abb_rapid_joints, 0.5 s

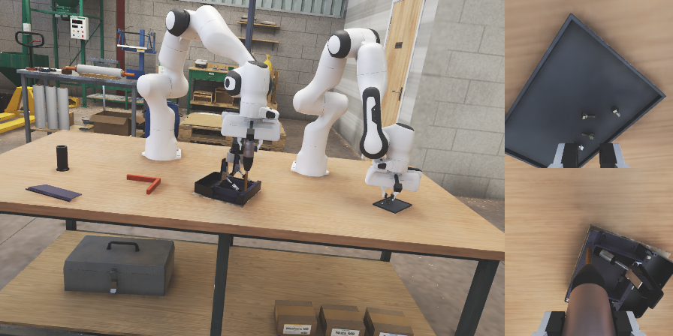R joints 52 21 -11 109 5 50 39, 532 53 211, 1 0 -100, -1 -100 0, 37. L joints -7 22 -25 148 37 15 106, 386 629 38, 0 0 -100, -13 -99 0, 17. Camera 1781 46 527, -95 2 -30, -1 99 10
T_ROB_R: MoveAbsJ [51.6,21.2,-11.1,109.1,5.0,49.5,39.0], vmax, fine, tool0;
T_ROB_R: g_MoveTo 37.0;
T_ROB_L: MoveAbsJ [-7.3,22.0,-24.9,147.9,36.8,15.1,106.2], vmax, fine, tool0;
T_ROB_L: g_MoveTo 16.8;

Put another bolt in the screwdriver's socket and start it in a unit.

T_ROB_R: MoveAbsJ [51.6,21.5,-11.1,109.0,4.9,49.5,39.0], vmax, fine, tool0;
T_ROB_R: g_MoveTo 27.2;
